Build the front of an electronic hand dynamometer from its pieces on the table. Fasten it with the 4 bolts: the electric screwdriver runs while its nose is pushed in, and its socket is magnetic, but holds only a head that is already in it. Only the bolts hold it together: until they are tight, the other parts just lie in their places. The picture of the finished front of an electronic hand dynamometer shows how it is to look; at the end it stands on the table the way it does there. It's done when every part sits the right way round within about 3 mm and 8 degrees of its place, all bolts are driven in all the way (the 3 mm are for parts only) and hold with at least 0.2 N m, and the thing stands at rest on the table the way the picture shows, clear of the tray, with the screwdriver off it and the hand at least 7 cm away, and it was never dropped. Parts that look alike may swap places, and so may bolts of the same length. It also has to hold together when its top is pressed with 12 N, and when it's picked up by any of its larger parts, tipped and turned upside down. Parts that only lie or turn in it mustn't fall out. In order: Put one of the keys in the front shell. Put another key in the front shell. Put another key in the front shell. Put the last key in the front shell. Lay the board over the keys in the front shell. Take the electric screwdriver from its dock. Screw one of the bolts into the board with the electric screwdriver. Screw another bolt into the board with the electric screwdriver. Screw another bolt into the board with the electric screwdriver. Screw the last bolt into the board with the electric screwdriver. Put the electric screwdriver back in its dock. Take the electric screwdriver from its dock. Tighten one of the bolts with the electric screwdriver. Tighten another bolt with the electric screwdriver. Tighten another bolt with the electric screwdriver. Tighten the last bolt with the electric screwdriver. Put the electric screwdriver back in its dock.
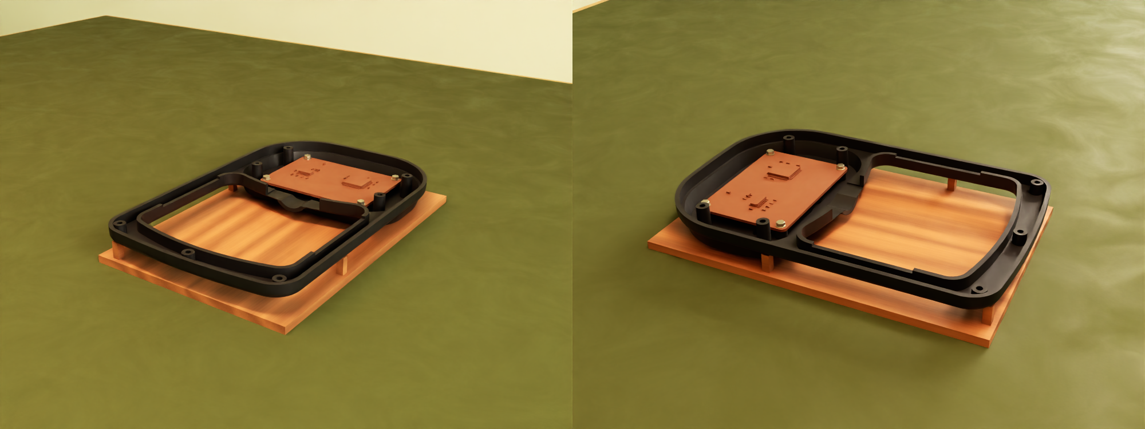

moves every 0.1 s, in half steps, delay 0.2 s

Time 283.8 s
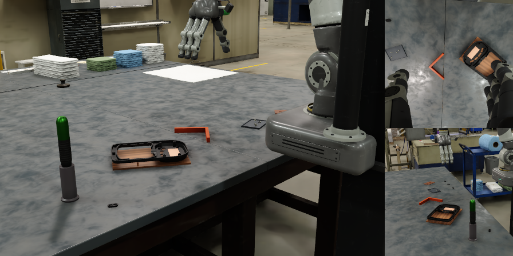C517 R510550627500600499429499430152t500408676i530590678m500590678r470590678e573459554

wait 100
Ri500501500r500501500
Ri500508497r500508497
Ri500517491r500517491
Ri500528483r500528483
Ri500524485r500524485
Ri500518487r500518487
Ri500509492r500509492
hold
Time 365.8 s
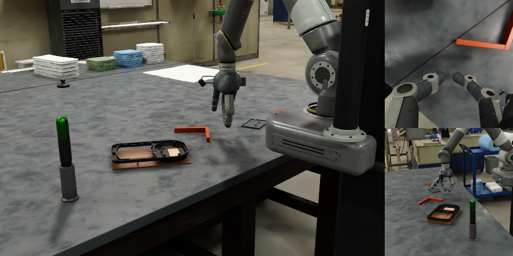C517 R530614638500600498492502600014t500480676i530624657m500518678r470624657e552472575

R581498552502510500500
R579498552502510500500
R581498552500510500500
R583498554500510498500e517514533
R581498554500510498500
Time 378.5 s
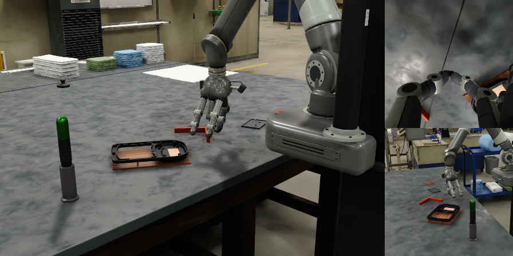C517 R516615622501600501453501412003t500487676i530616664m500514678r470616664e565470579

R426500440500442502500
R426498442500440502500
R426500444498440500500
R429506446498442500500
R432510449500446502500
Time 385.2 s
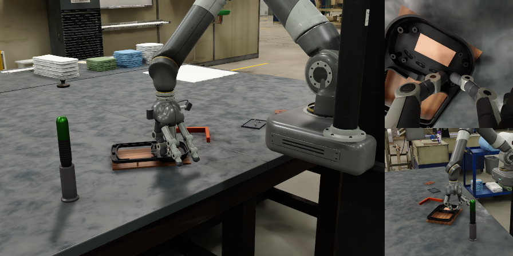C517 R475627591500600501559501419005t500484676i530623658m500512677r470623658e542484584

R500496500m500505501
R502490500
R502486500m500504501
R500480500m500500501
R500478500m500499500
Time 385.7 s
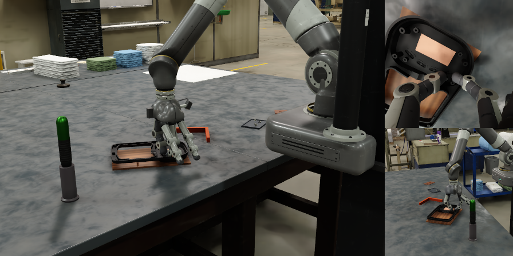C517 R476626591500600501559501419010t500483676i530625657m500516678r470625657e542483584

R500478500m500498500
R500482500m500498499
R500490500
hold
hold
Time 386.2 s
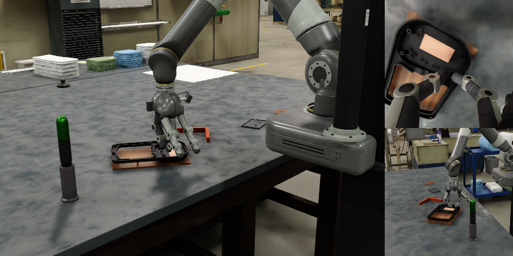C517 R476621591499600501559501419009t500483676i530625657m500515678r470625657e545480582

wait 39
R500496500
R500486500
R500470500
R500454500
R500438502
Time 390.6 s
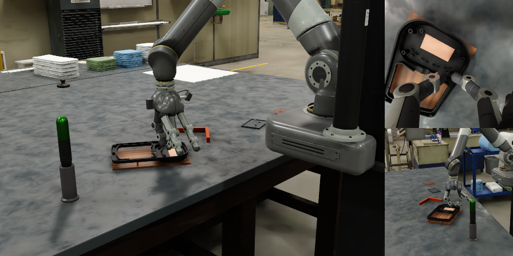C517 R476618591500600501559501419009t500483676i530625657m500515678r470625657e546480582

R500418502
R502404502
R502400498
R500402498500502498500
R502412500499506496500
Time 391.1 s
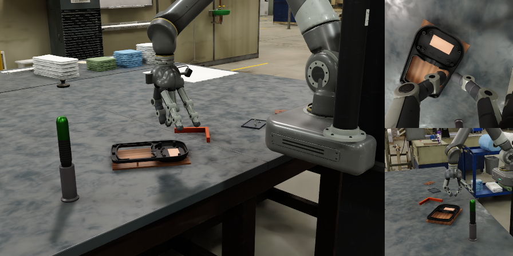C517 R476597591499600502559502419009t500483676i530625657m500515678r470625657e555471575

R502424500501510496500
R502438498503514493500
R501448496504520489500
R503464495505526487500
R503476497507530484500
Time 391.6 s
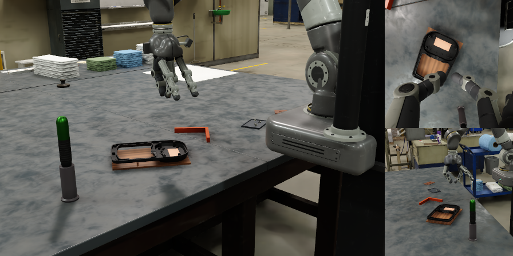C517 R477575591503600503551501414009t500483676i530625657m500515678r470625657e562465566

R503482497507532484500
R504484499504532483500
R504482499502532483500
R504482499502532483500
R505482497502532483500
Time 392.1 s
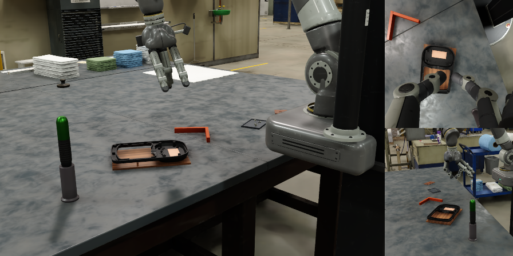C517 R478568590519598504524500403009t500483676i530625657m500515678r470625657e557466565

R505482497501532484500
R505484497498532482500
R505484497499532484500
R504486499499528486500
R504486499497522488500
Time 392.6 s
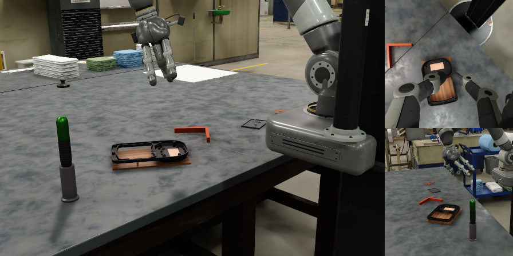C517 R480563589534594496493499400009t500483676i530625657m500515678r470625657e549470567

R504490499498516490500
R502494500498512492500
R502496500
hold
hold
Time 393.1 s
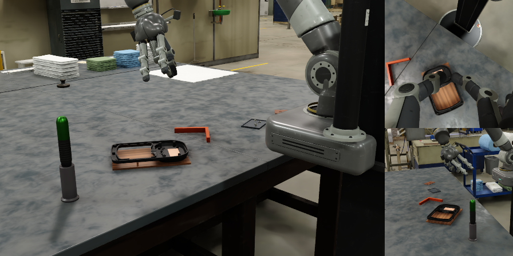C517 R481560589541591488475499403009t500483676i530625657m500515678r470625657e545474569

hold
hold
R500500502 B499500497
R504500507500502500500 B496500489
R512500520500506500500 B492500478
R521500532500508500500 B489500466
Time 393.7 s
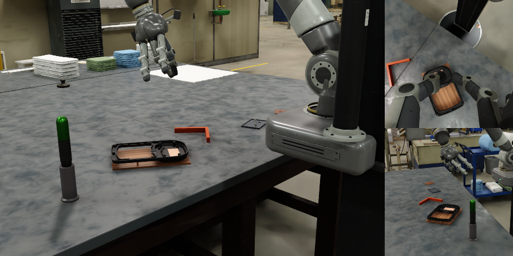C517 R482560589541590488475499403009t500483676i530625657m500515678r470625657e545474570

R525498538500508500500 B485501456
R524500536500508500500 B482501448
R527500529500508502500 B480501442
R524500525500508502500 B477501434
R523498522500508500500 B475502429
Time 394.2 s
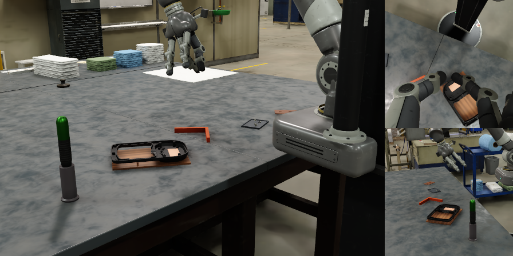C517 R505560609537590479453499412009t500483676i530625657m500515678r470625657e559473573

R522498516 B474502425
R517500511500504500500 B474502425
R507500505 B474502425
R503500503 B474502425
R500500500 B475502428
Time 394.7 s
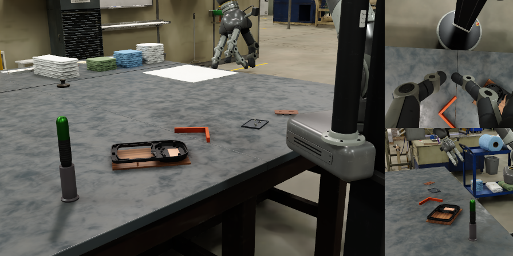C517 R552560624527590467424499435009t500483676i530625657m500515678r470625657e590473570

R493498495500498500500 B477502433
R484500493500496500500 B479502440
R476500493500494500500 B482501448
R470500492500494500500 B484501456
R466500493500494500500 B488501464
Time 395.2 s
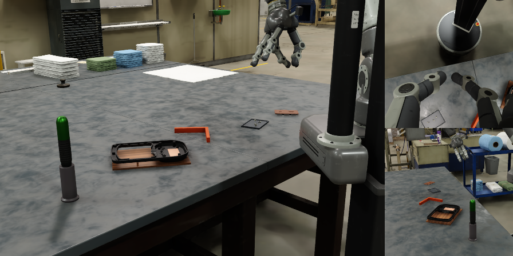C517 R581560623519590462412498453009t500483676i530625657m500515678r470625657e606473563

R466500493500492500500 B491501474
R462500494500492498500 B495501485
R457500491500492498500 B501501495
R459500490500492500500 B511501500
R472502494500494500500 B525500499
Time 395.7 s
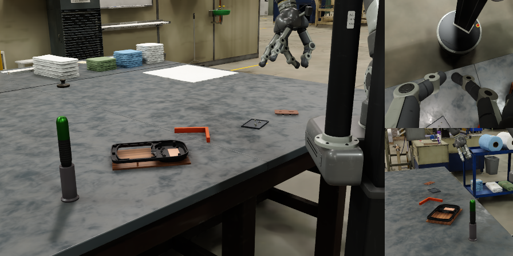C517 R584560619518590461410499455009t500483676i530625657m500515678r470625657e611474558

R490502500 B538500496
B548500496
B555500497
B558500498
B557500498
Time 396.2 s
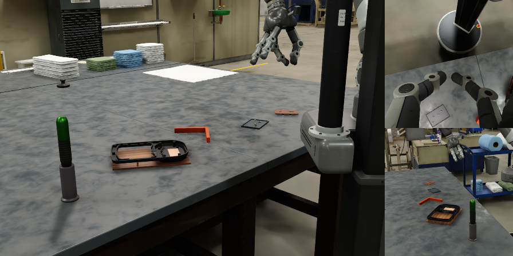C517 R580560639520590462412499452009t500483676i530625657m500515678r470625657e610474580

R498500498500498500500 B553500498
B545500499
B534500499
B521500499
hold
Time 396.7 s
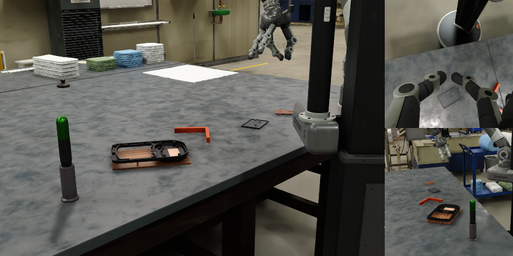C517 R581560665520590462413499451009t500483676i530625657m500515678r470625657e611474603

R499498496
R497498497
R496500499
hold
hold
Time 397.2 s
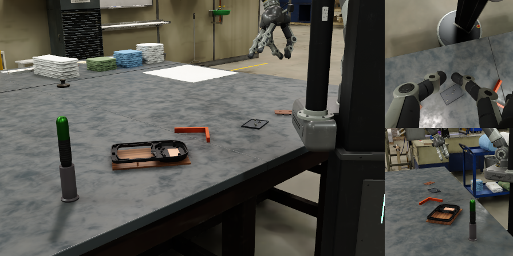C517 R581560668520590462412499452009t500483676i530625657m500515678r470625657e611474609

hold
R502500502
hold
hold
hold
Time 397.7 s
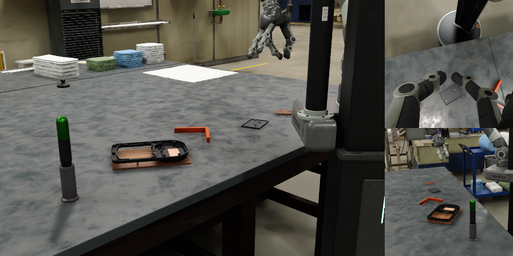C517 R581560668520590462413499451009t500483676i530625657m500515678r470625657e611474608

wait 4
Rt500498500m500502500
R501502504500504500500t500490500m500510500
R502508510502508500500t500482500m500518500
R506514517502514502500t500479500m500521500
R509518521505520503500
R510524527505526503500
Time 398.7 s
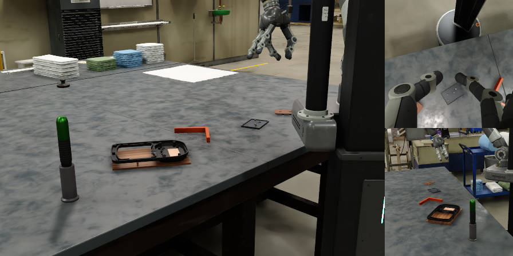C517 R581561669518591462410499455030t500472676i530625657m500526678r470625657e611474609

R511530530506530501500
R510532535506532501500
R509532533509534502500
R509532533509534502500
R512530534508534500500
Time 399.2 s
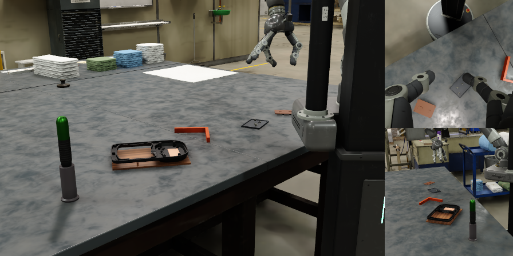C517 R583569678507593463402500482054t500460676i530625657m500538678r470625657e613478614

R512530534508532500500
R512528534508532500500
R512528534508534500500
R512534534508534498500
R510536537508534498500
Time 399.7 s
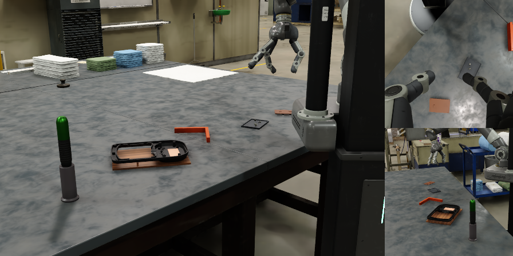C517 R586578688496595469401501514055t500460676i530625657m500538678r470625657e616482618

R511538541510538498500
R514542546509544496500
R515544552509548496500
R515550558511552494500
R513556561510558492500
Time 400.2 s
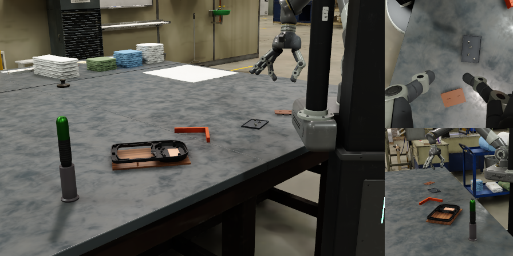C517 R589589699489597479414502551055t500460676i530625657m500538678r470625657e617486623

R514558563510562490500
R514558564508562490500
R514558564508562488500
R516560566507562486500
R513558561506558489500
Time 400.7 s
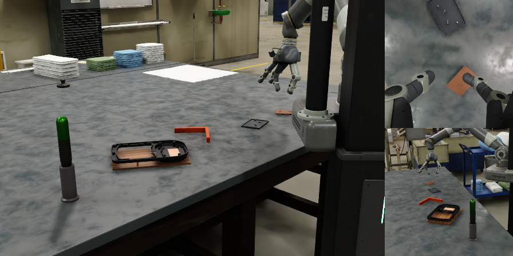C517 R594604717490599492456503590055t500460676i530625657m500538678r470625657e614497632

R514554554504550489500
R509546543502540491500
R505538534503532493500
R505528521501520496500
R505518511502510498500
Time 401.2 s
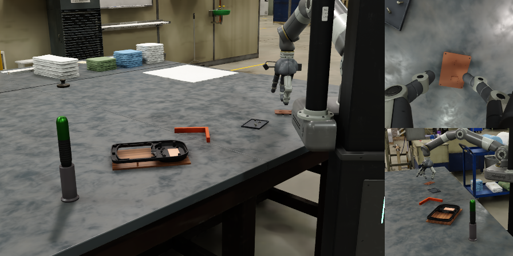C517 R597619732498600496504504600055t500460676i530625657m500538678r470625657e608515642

R501510506
hold
hold
hold
hold
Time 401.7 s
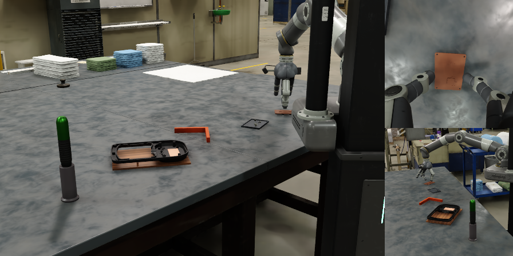C517 R598623734499600497511503599055t500460676i530625657m500538678r470625657e607521644

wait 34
R502500500
R504504499
R506510501500502500500
R511516502
R513516501
R510516500
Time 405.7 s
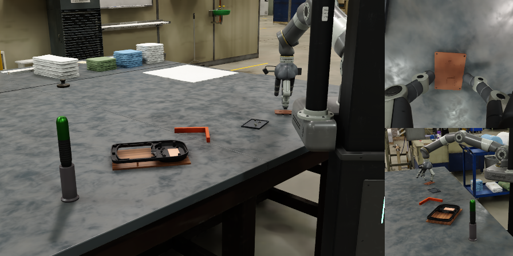C517 R599624734499600497512503599055t500460676i530625657m500538678r470625657e607521644

R508514500500502500500
R504512501
R502510502
R500508500
hold
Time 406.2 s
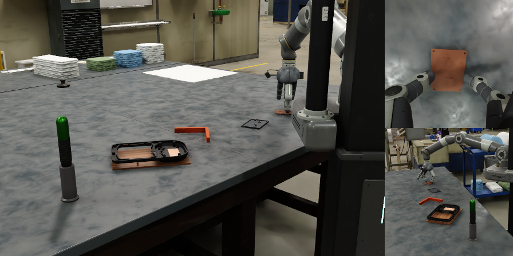C517 R601628735499600497513503599055t500460676i530625657m500538678r470625657e608524645

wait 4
Rt500504500m500497500
Rt500505500m500495500
Rt500505500
Rt500506500m500495500
Rt500506500m500499500
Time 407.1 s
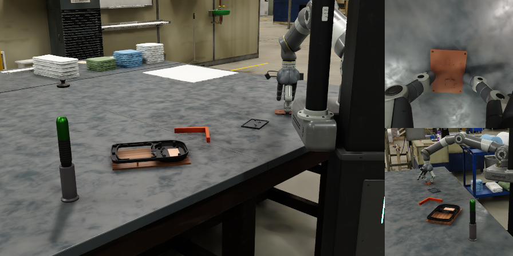C517 R601629735499600497513503599051t500462676i530625657m500536678r470625657e608524645

R500500500t500506500m500501500
Rt500502499i500498502m500497499r500498502
Ri500496504r500496504
Ri500495505r500495505
Ri500495504r500495504
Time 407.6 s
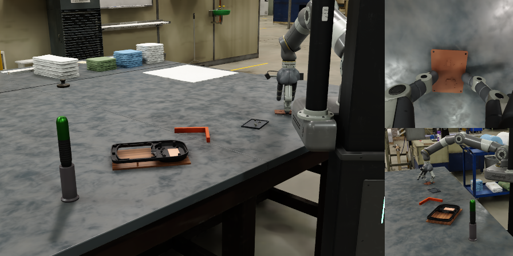C517 R601629735499600497513503599046t500466676i530624657m500535678r470624657e608524645

Ri500499501r500499501
hold
Ri500503497r500503497
hold
hold
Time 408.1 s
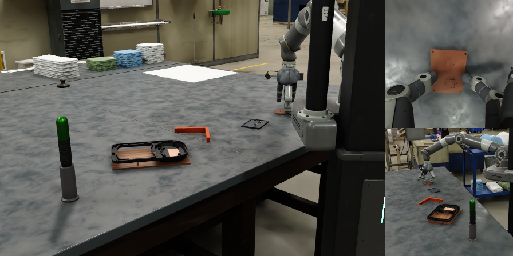C517 R601629735499600497513503599046t500466676i530620662m500535678r470620662e608524645

Ri500498502r500498502
R500498500
R500496500
R500494500i500501499r500501499
R500492500
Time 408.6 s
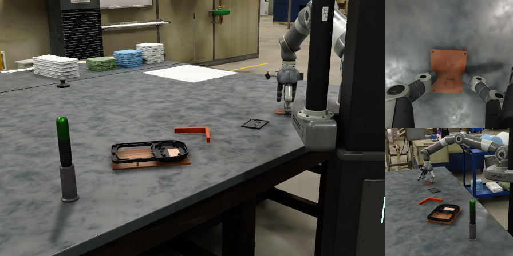C517 R601629735499600497513503599046t500465676i530619662m500535678r470619662e608524645

R497490497
R494486493500502500500
R490480490
R486476485500504500500
R479474478500506500500
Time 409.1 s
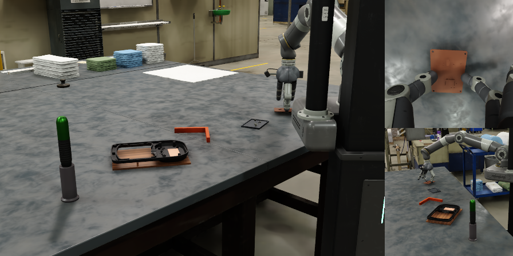C517 R600626734499600497514503599046t500465676i530618663m500535678r470618663e608522645

R473476469500508500500
R466478464500510500500
R463478461498510500500
R460482458498512500500
R457486454500512500500
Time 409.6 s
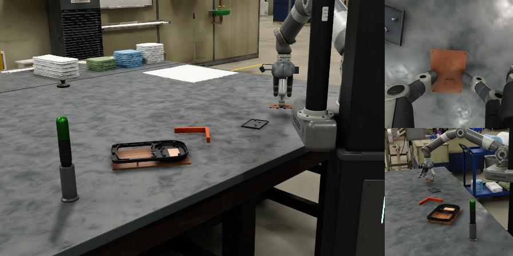C517 R593620726499600498521502598046t500465676i530618663m500535678r470618663e604511640

R456490448500512500500
R454494447500514500500
R454498449500514498500
R454498449500514500500
R454498449498512500500
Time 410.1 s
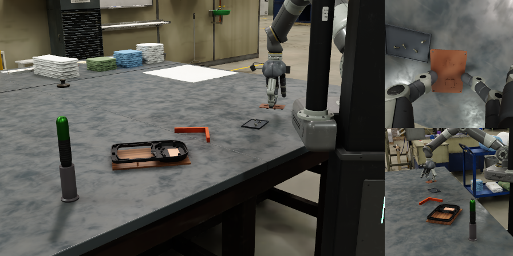C517 R581617713499600498533502594046t500465676i530618663m500534678r470618663e598499631

R454498449498512500500
R452500449500514500500
R452498449500514500500
R453498451500512500500
R453500451500512500500
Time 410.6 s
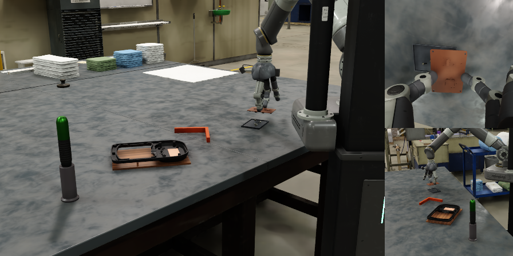C517 R567617698499600499545502589046t500465676i530618663m500534678r470618663e591491623

R452500449500514500500
R454498447500514500500
R454498447498514500500
R454498449498512500500
R454498449500512500500
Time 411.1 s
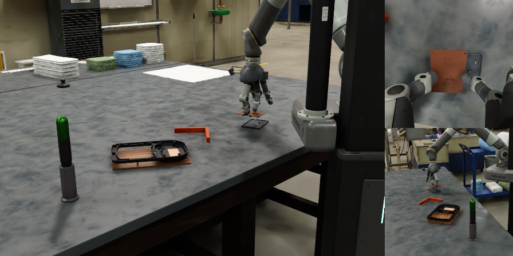C517 R554617684498600499556501583046t500465676i530618663m500534678r470618663e584485615

R454500447500514498500
R454500447500514498500
R454500449500514500500
R454498449500514500500
R452498449500512500500
